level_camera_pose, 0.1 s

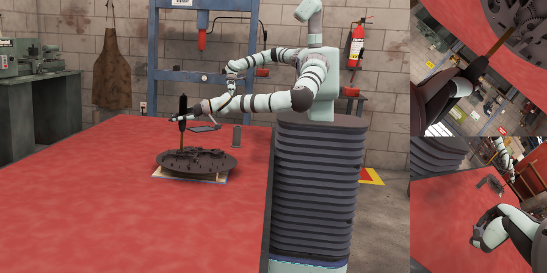R 166 349 2221, 0 100 0, -17 0 -99, 1, tips 15 29 90, 15 50 92, 6 37 62. L -102 308 1453, -76 14 -64, 61 -22 -76, 0, tips 19 -58 97, 16 -61 105, 4 -33 103. Base. Camera 501, 1 25 97, 100 -5 0
R541587805500600500483500401001t500500500i500500500m500500500 L475577613424514436561478424000t500500500i500500500m500500500 B500500500

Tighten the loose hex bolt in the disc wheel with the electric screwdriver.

Rt500500501i500499499 L475578613424513436561478424000t503484488i500513497m500501500
